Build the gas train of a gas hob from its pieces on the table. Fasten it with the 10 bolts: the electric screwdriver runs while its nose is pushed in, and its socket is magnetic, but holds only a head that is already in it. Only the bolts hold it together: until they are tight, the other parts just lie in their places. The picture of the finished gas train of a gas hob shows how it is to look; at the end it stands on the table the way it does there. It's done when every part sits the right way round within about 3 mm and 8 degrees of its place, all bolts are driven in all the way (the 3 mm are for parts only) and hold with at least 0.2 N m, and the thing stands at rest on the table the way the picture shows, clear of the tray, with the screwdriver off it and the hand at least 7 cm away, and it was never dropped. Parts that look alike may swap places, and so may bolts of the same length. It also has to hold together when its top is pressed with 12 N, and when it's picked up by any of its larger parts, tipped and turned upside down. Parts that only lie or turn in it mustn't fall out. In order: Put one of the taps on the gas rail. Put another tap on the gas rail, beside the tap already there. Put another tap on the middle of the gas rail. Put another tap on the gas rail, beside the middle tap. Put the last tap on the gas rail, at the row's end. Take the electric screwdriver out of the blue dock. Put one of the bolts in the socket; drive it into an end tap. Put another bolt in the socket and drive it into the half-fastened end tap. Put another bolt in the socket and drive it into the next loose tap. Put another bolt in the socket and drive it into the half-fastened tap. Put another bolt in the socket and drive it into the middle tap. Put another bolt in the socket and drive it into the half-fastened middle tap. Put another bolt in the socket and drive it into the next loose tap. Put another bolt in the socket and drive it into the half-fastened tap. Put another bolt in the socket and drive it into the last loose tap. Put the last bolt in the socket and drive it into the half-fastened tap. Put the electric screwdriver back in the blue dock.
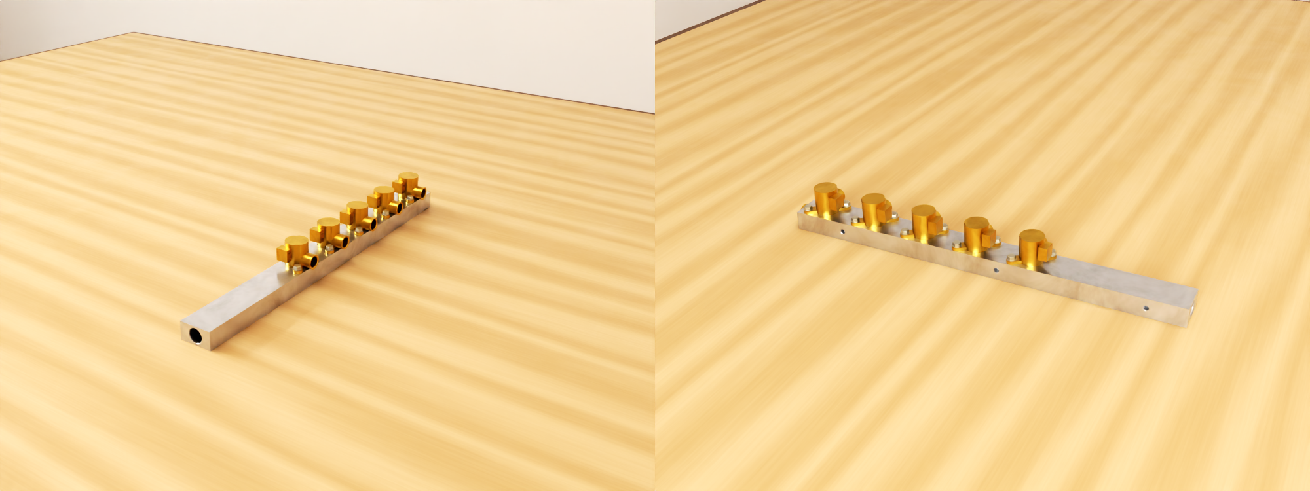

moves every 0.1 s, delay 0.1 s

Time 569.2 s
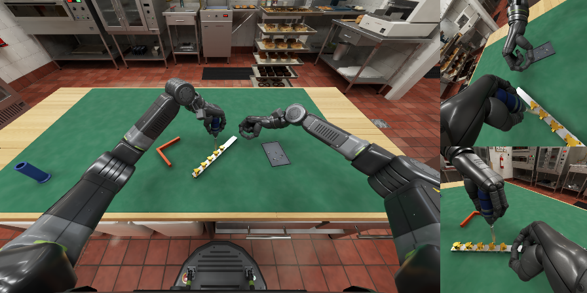C550 R520611358441574467445493584000t516543606i519551608m507545567r490542559l478541553e602577287 L492601359501600502414502450025t516474624i524434625m507435625r490457556l478458550e422585296 E500546

R482508522479502525500
R480508518482501522500 Li498517494
R478506513485501518500
R479505506489501513500r500500501
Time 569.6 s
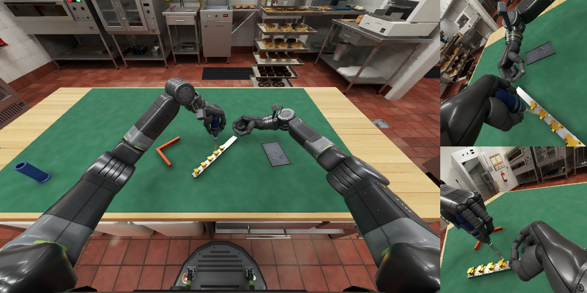C550 R511613366422541453448499585000t516543606i519551608m507545567r490542559l478541553e583585294 L492601359501600502414502450025t516474624i524434625m507435625r490457556l478458550e422585296 E500546

R482502500493501508500
R486500496496501504500
R490499495
R494499496500500500500
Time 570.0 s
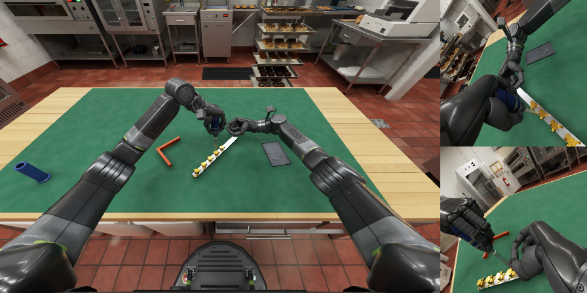C550 R505614365419531451449501586000t516543606i519551608m507545567r490542560l478541553e578588294 L493601359501600502414502450025t516474624i524434625m507435625r490457556l478458550e422585296 E500546

L500498499
hold
hold
R500498498
Li497517494
